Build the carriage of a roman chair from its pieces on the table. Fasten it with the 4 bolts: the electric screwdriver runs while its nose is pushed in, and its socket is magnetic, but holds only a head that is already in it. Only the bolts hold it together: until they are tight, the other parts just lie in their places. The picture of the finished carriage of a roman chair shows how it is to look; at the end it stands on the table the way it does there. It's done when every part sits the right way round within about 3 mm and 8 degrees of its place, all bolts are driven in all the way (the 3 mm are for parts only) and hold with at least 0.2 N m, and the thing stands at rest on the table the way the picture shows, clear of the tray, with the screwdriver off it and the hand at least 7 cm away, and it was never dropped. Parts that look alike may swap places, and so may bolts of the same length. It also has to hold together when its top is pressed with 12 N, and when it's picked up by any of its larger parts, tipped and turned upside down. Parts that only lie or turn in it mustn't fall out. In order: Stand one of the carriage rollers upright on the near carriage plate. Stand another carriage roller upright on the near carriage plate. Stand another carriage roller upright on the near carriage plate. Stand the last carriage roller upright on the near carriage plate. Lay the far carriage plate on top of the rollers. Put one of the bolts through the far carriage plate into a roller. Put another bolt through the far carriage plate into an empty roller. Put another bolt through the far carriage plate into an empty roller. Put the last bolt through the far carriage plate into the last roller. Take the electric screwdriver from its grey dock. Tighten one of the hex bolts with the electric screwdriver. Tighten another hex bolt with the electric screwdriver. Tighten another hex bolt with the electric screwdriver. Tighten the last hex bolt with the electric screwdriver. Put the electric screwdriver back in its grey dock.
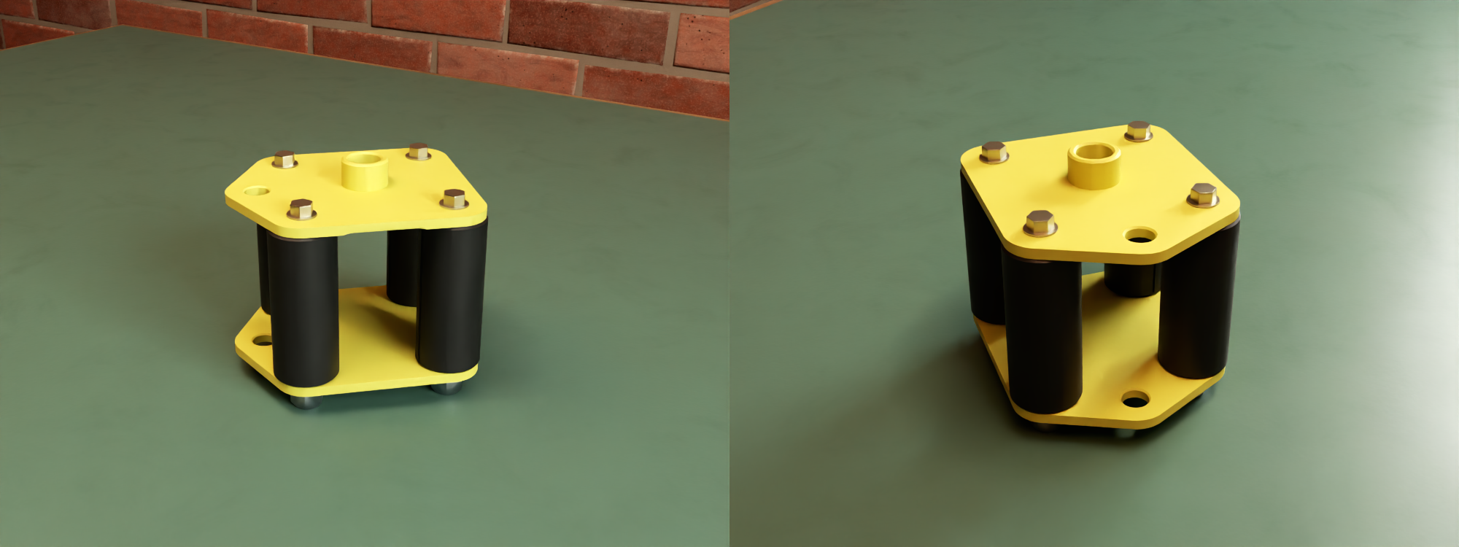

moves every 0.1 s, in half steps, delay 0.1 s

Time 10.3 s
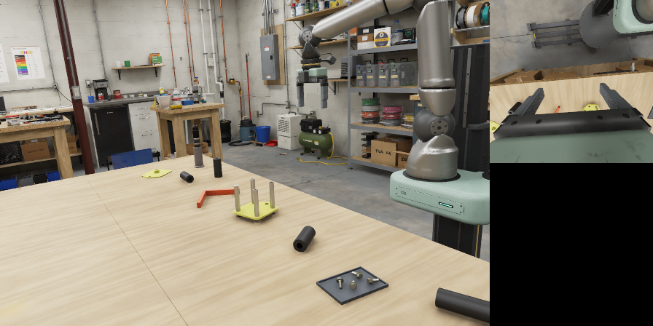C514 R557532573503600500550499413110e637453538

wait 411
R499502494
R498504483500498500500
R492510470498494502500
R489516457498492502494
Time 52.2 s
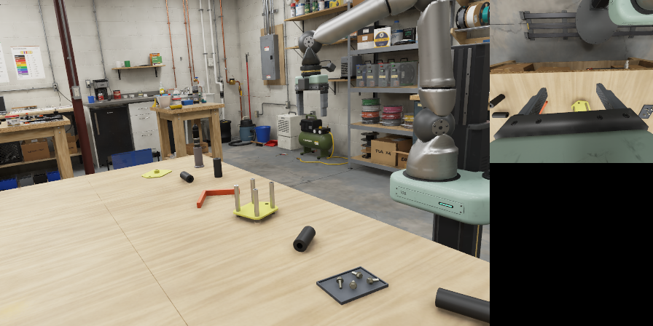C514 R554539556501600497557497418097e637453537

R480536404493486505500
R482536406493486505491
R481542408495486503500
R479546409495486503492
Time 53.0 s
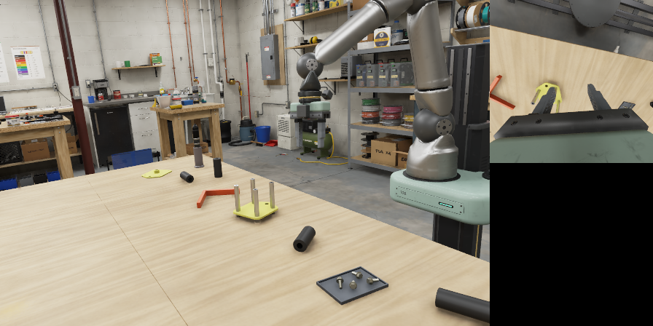C514 R545557515497599489574495433063e626454533

R480552412495486505500
R480550414494486507500
R482552414494486507500
R484554415495488505500
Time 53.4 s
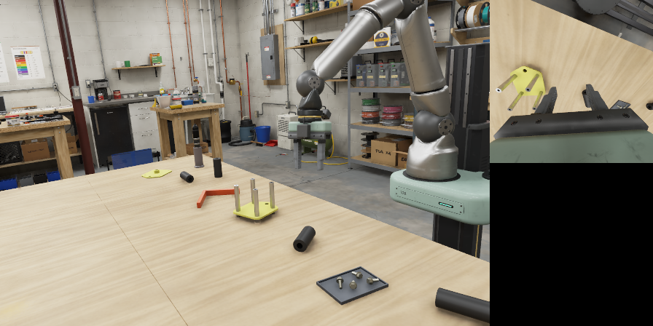C514 R540569496495599485581496441057e615457528

R482556414495488505500
R480556416495488505503
R480552424497488505500
R484550431497488505494
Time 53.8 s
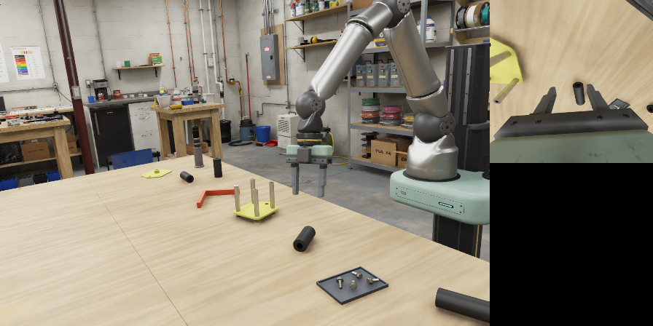C514 R536581477493598481586496449060e602463521

R488542442497492505500
R487532456497494503500
R494522470497494503500
R498514481
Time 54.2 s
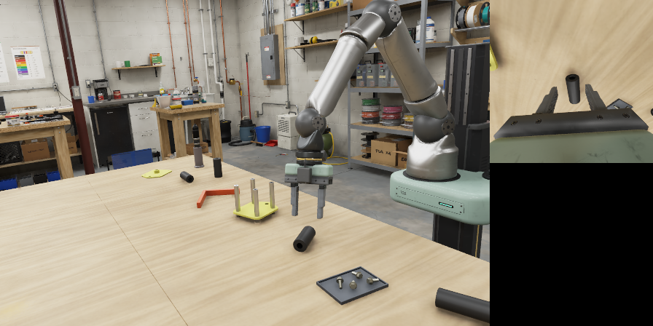C514 R534590465492597479589498455054e594469514

R500506490
hold
hold
hold
hold
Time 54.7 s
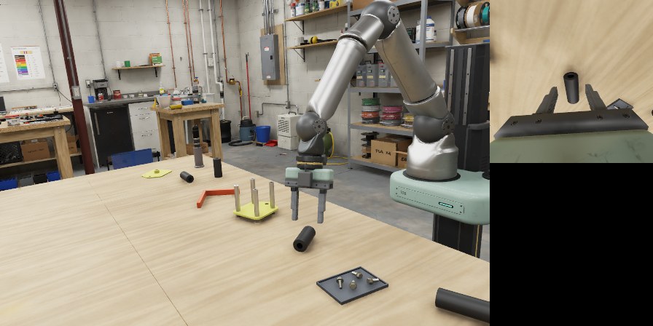C514 R534591464491597479590499456054e592470513

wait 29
R498504498
R499510496
R497520495
R495526493
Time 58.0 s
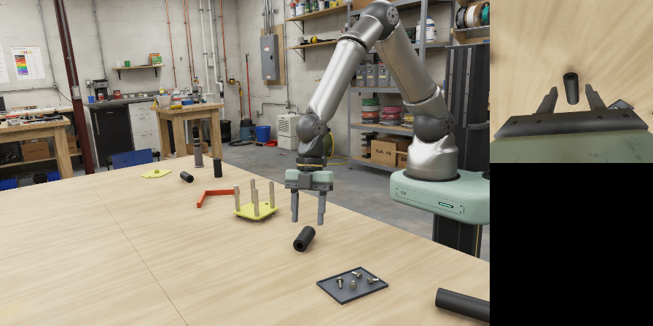C514 R533593463491597479590499456054e591471512

R496530491
R498530489
R495526493
R495520495
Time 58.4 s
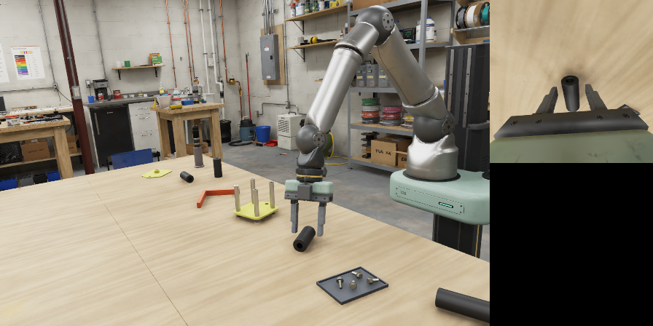C514 R533599461491597479590499456054e588474510

R498512498
R500508500
R500504500
hold
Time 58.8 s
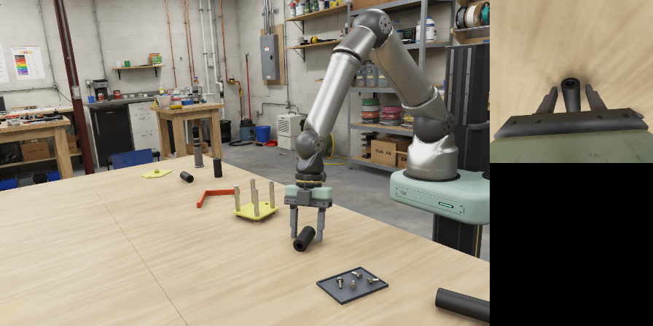C514 R532602461491597479590499456054e585476509

R500498500500500500460
R500500500500500500460
R500500500500500500460
hold
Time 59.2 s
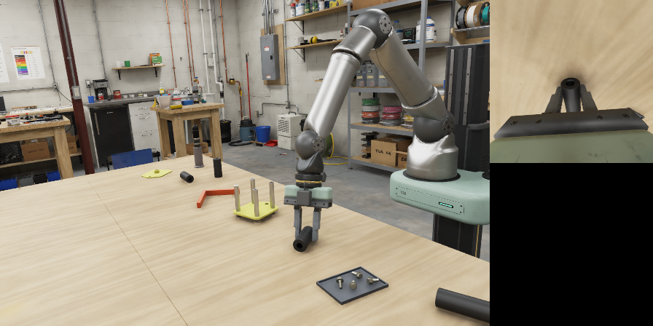C514 R532602460491597479590499456032e585476509

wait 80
R500496502
R500490502500498500500
R498478510505496503500
R493468521511492505500
R489456532519486508500
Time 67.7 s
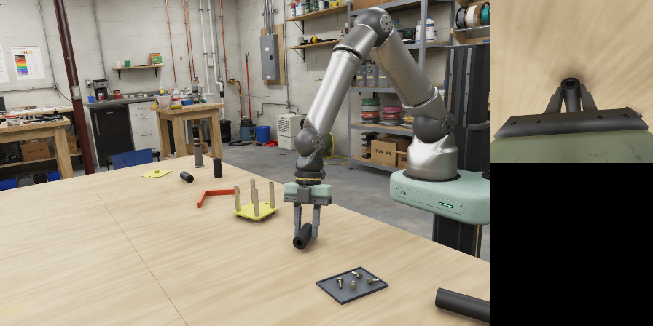C514 R532598462490598481591501458032e589474509

R482448545526480510500
R479440557536474512500
R474438572542470513500
R470438579548468513500
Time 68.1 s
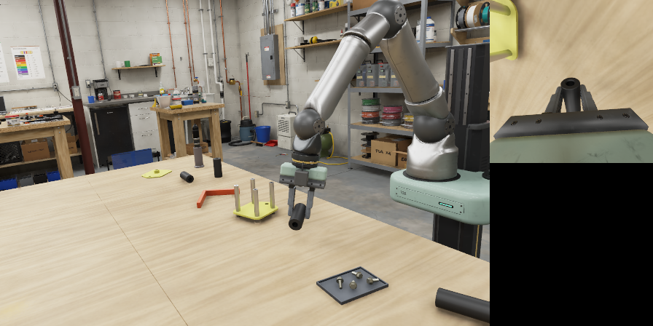C514 R528588472485599497595514473032e596470507

R465440583553466510500
R464440582556466508500
R463440584556468506500
R465442584557468502500
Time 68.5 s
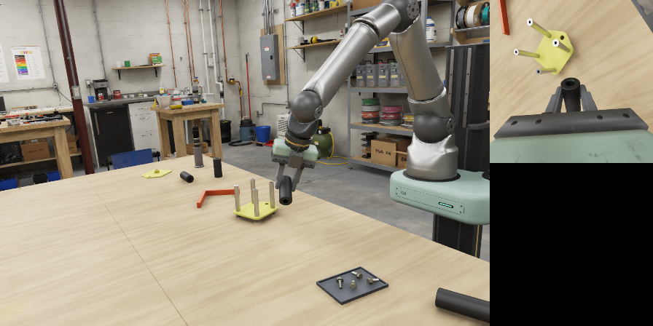C514 R520573492473590533596525510032e603467505

R467446583558470498500
R473458578554474496500
R477474567548476496500
R482488553540480496500
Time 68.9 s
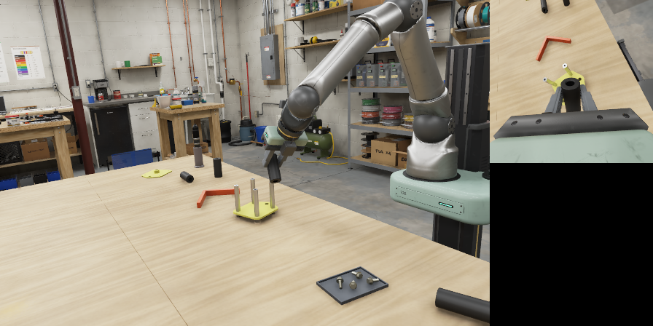C514 R514563508465574557592515536032e603467503

R485498540531486497500
R490506528523492497500
R494512517515496497500
R498508510506498499500
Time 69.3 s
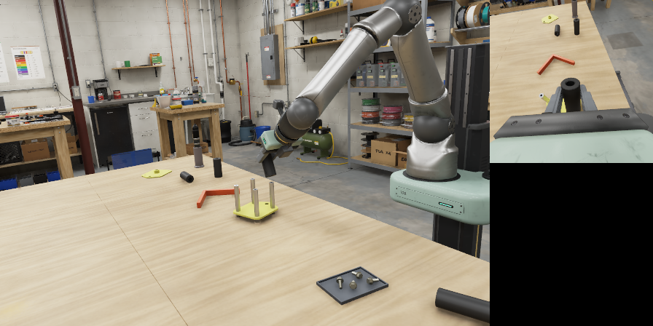C514 R511562518460560570588502548032e601470500

hold
R500500500
hold
hold
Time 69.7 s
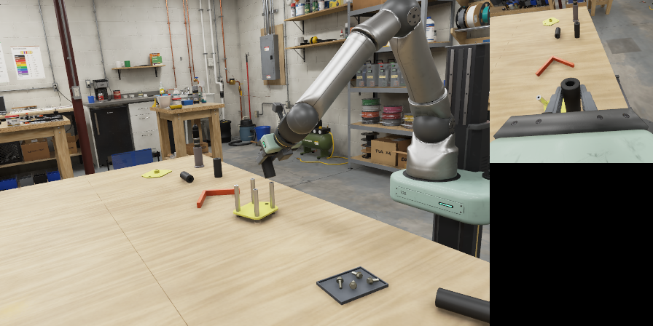C514 R510563519460558571587500549032e600470499

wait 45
R500504500
R500508500500498500500
R500510500
R500510500
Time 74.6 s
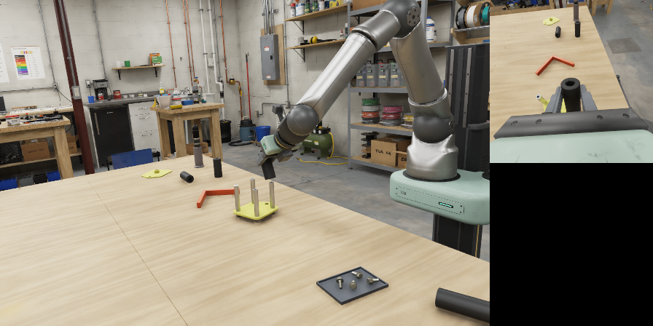C514 R510564519459558571587500550032e599471499

R498510500
R498508500
R500506500
R502506498
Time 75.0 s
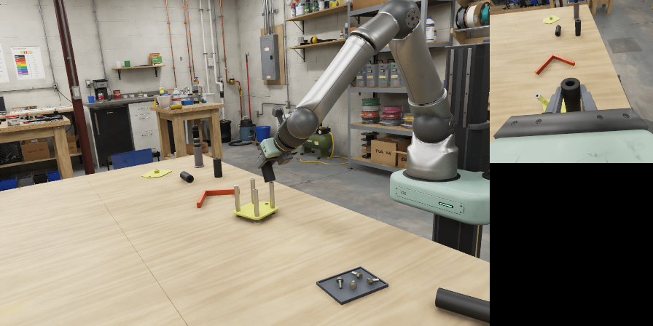C514 R510566519459558571587500550032e599472498

R503504495
R504502493502500502500
R504500493505500503500
R504498491509500504500
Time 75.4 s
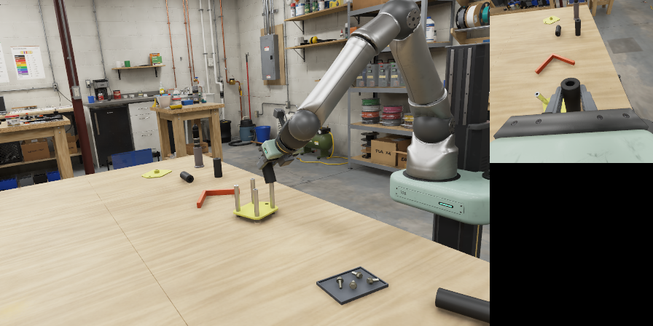C514 R511567518459557571587501550032e599472497

R504496491513500507500
R506496491514500509500
R506498491514500509500
R506498491514500509500
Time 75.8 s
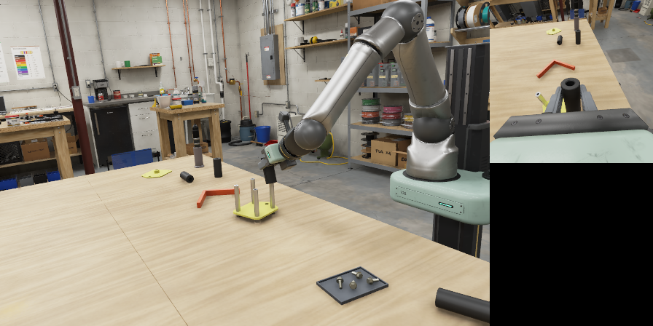C514 R512566517455546577587501550032e599474492

R506496489514500509500
R506496489514500509500
R506498489516500510500
R506500491518500510500
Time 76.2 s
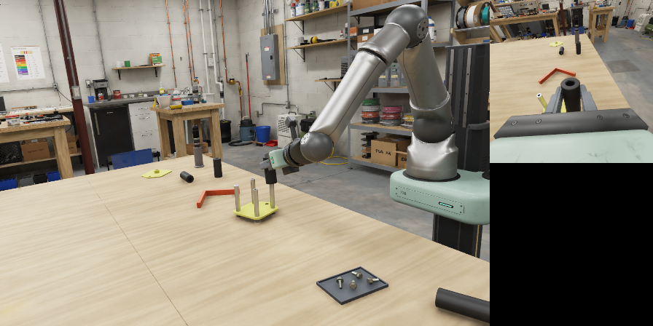C514 R513565515452533582587501550032e599478486

R503502495513500507500
R500502498507500504500
R500502500
hold
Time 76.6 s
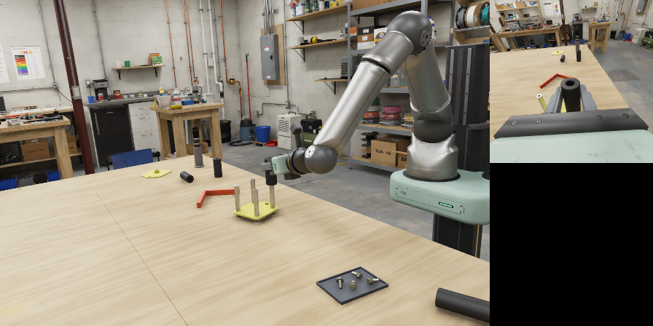C514 R513566514451523584586501550032e598482481

hold
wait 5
R500506502
R500512502
R502524502
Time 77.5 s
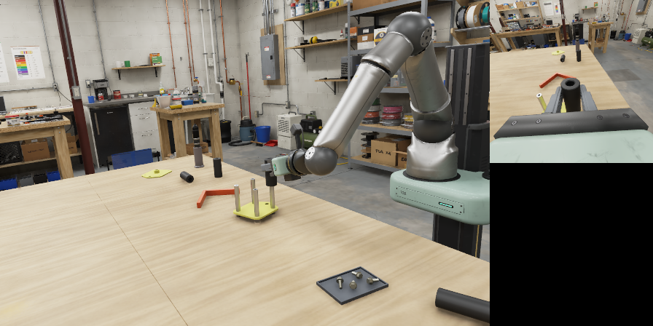C514 R513567514451523584586501550032e598483481

R502534502
R500544502
R500550502
R500548502
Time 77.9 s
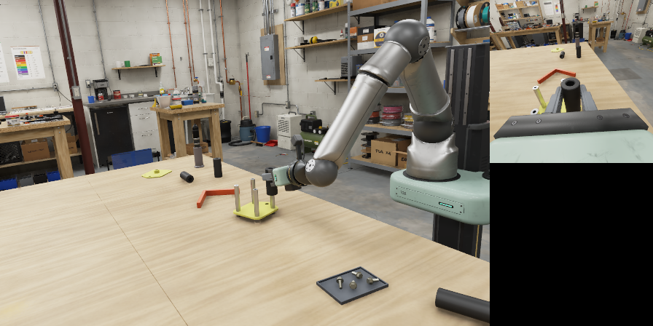C514 R513575514451523584586501550032e596487478

R500540502
R500532500502500498500
R500524500505500497500
R500512500504500501500
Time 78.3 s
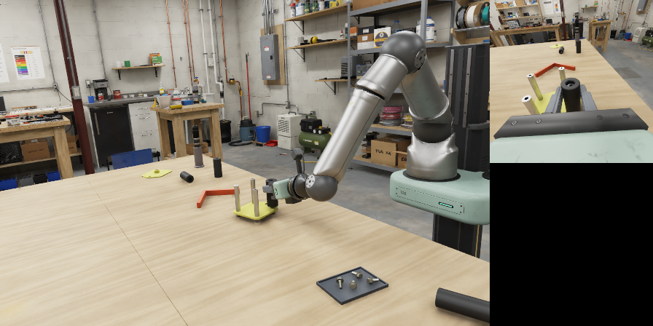C514 R513583514451523584586500550032e592494474

R500504500503500505500
R500504502499500506500
R500506502494500501500
R500506502495500497500
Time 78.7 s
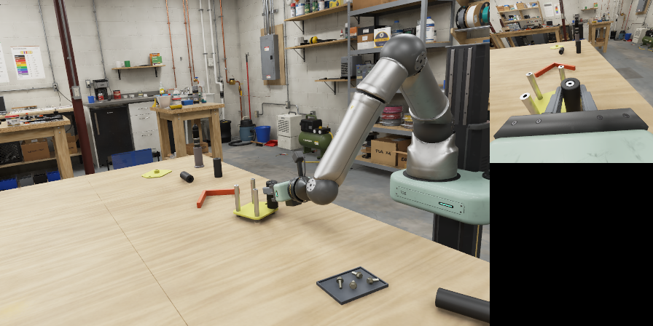C514 R513584514450522584586502550032e592495473

R498506502499500496500
R500500500502500498500
R500500500504500501500
hold
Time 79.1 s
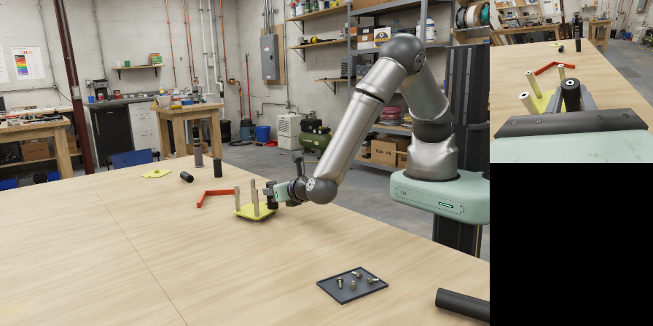C514 R513584514451523584586500550032e592495473

R500502500498500502500
hold
hold
hold
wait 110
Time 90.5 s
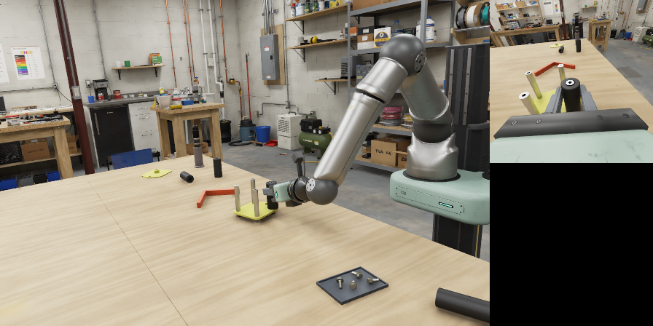C514 R513585514451523584586502550032e592495473

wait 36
R500502500500500500515
hold
hold
hold
hold
R503494497
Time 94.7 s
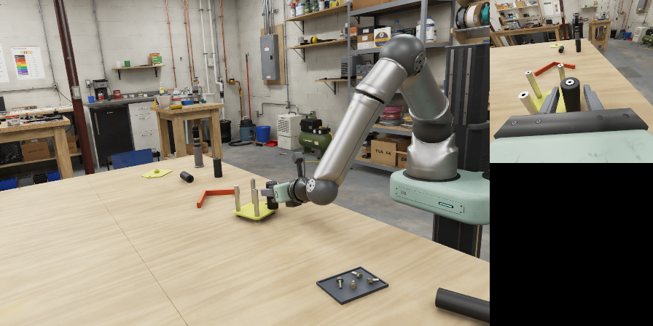C514 R513585514451523584586502550047e592495473

R506490489
R513486480497500497500
R519482469495500495500
R528480455492500490500
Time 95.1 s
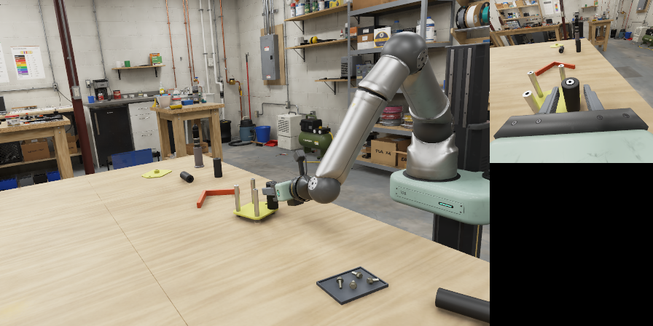C514 R515582511451525584586501550047e594492474

R534484440487500485500
R540486429480500481500
R544492420477500476504
R546496412472500471500
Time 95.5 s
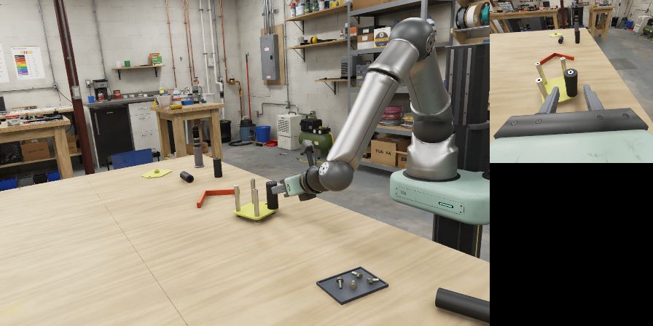C514 R523579496455541579586497551047e600483479

R546500410468498468500
R549502408468498468500
R550506404468498468500
R550508404466496468500
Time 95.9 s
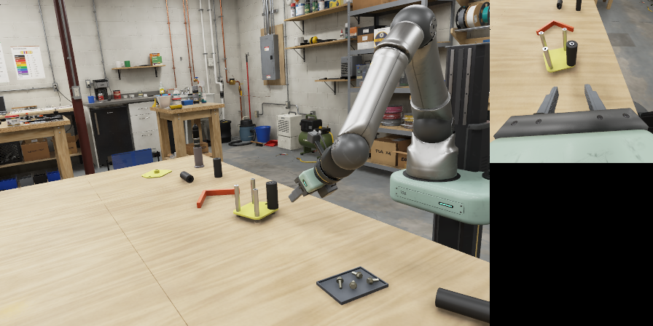C514 R533579479464564568584490553051e602479483

R550508402466496468500
R550510404466496470500
R550514404466496470504
R554514405466496470500
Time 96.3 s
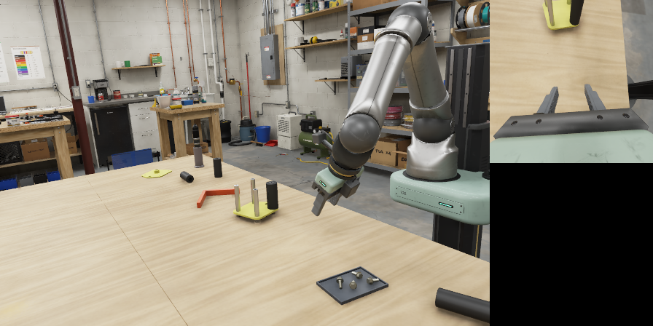C514 R544581457480585548579485559051e601477486

R554516403464496469500
R554516403463496471500
R554514403465494472500
R553514399463494471500
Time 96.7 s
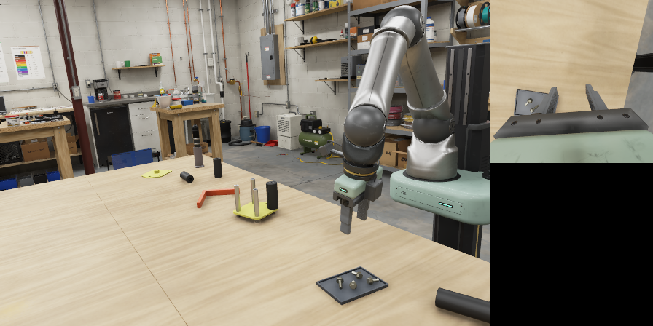C514 R557584433502598520572485567055e595480487

R552516401463496471503
R552516405463496473500
R553514409463496473496
R549516417466496476500
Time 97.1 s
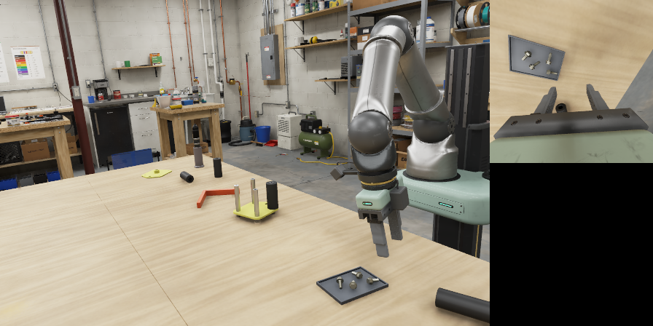C514 R568587414519598497567489573058e590484487

R541520425470496479500
R532518439475498484500
R522514454480500487500
R515512469488500491500
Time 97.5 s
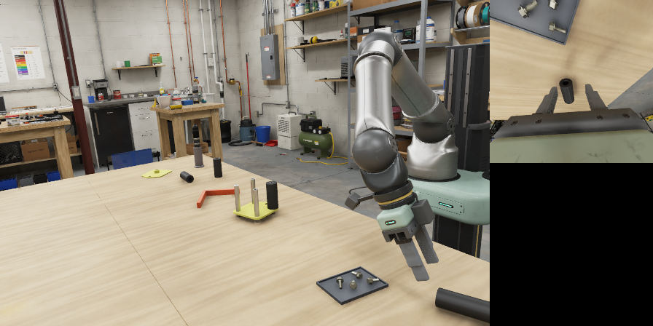C514 R577590397535590475564497577054e581494485

R508512483493500494500
R504506493
R500502498498500500500
hold
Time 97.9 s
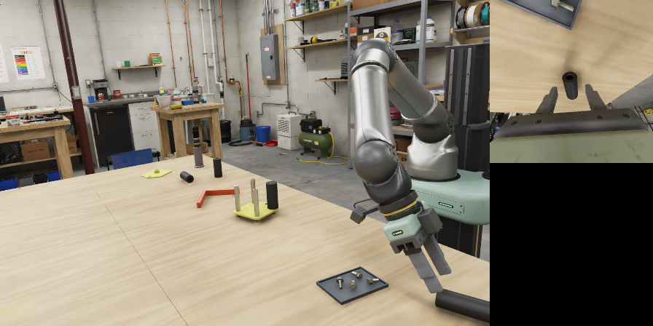C514 R579592393538588471563498577054e580496485

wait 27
R502502498
R503506497
R503514495
R506522491
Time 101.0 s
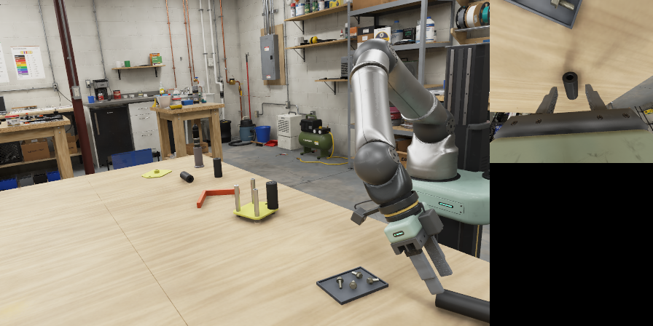C514 R580593393538588471563498577054e580496485

R511526488
R515528489
R512526490
R510522492
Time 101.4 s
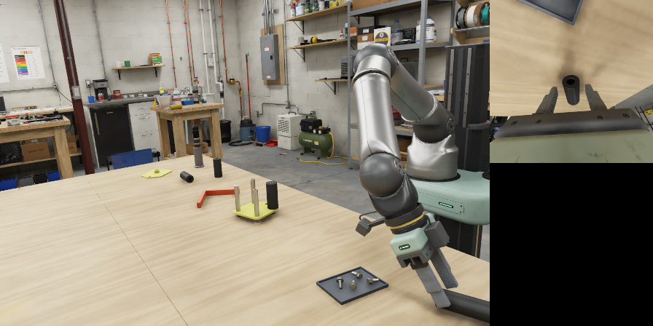C514 R582598390538588471563498577054e579499482

R505516495
R502508498
R502504498
R502502500500500500460
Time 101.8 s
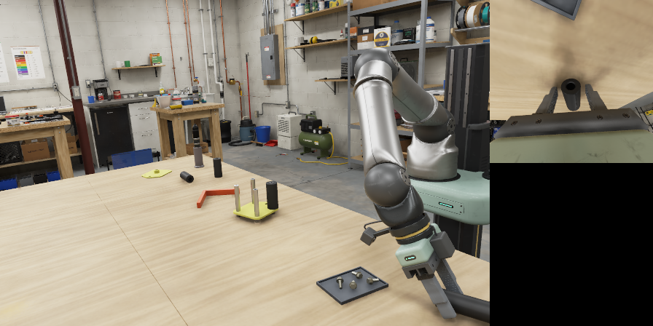C514 R583602389538588471563498577054e579502480

R500500500500500500460
R498498500500500500460
R500500500500500500490
R500500500500500500490
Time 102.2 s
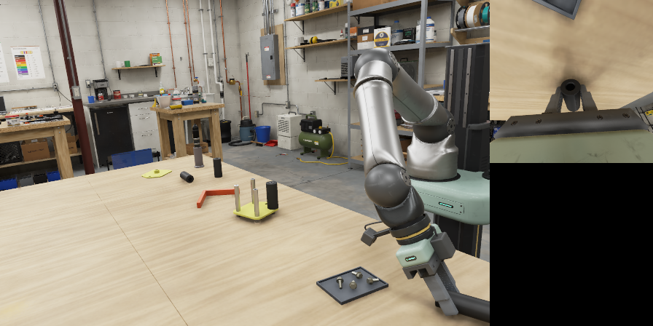C514 R583602389538588471563498577032e579502480

R500500500500500500490
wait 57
R500496500
R498490502
R494482507
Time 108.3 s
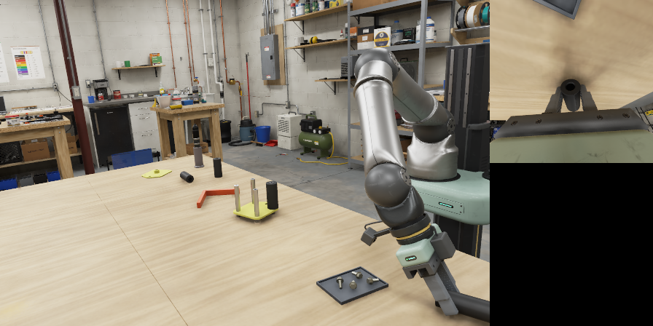C514 R583601389538588471563498577032e579502480

R489474514503500503500
R482468525507502506500
R471466539511502506500
R459464555515502507500
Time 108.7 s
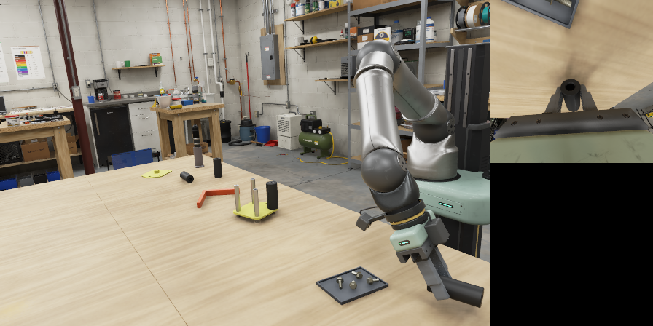C514 R580595393535590474564497577032e581497483

R450462567516504510500
R446462576518506512500e527452526
R441464581521506515500
R439468583523506515500
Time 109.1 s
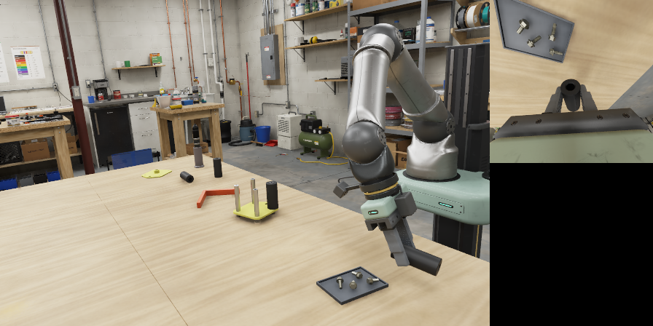C514 R569587409527595484567493574032e585487489

R436474584521506515500
R434476584521506515500
R436472584521506515500
R436472586521506517500
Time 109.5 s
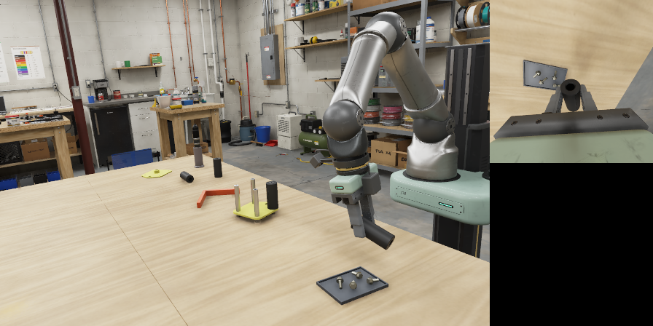C514 R553580430514599501572489568032e590479495

R436472588521506517500
R436474588521506517500
R434472588521506517500
R436472588521506517500
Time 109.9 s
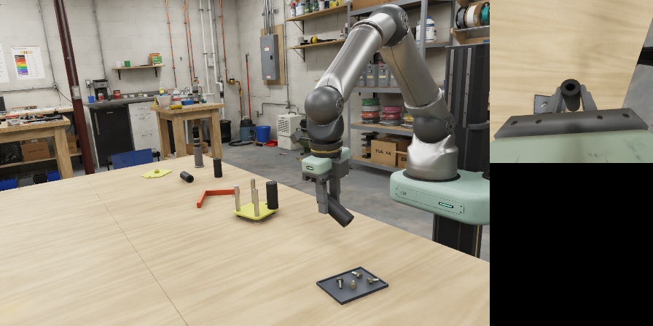C514 R541575447503599514576489564032e592476499

R436472586520506519500
R436472584520506519500
R436472584518506518500
R434472586518506518500
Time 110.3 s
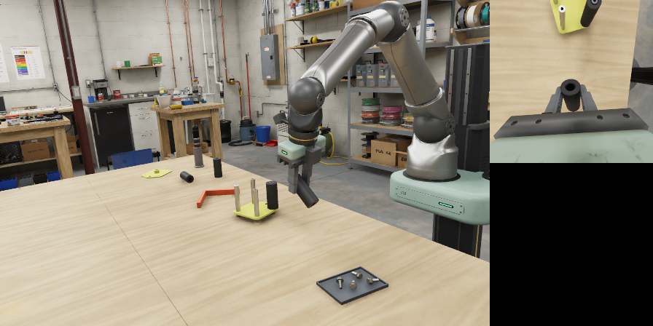C514 R526568467491595529581490558032e594473502

R434472586518506518500
R434476584518506518500
R434478584518506518500
R440486579518504518500
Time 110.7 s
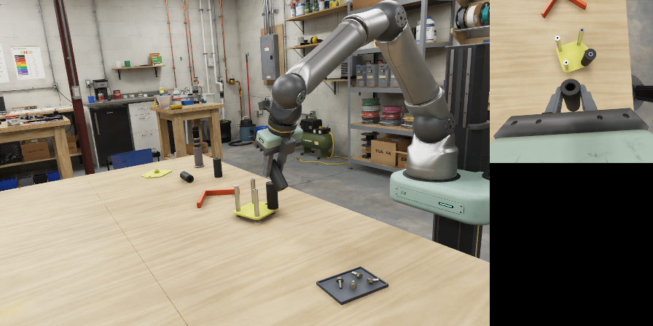C514 R512562486480588543585494553032e593472504

R448494570517504518500
R456500560513504515500
R465506548510502512500
R474510535507502508500
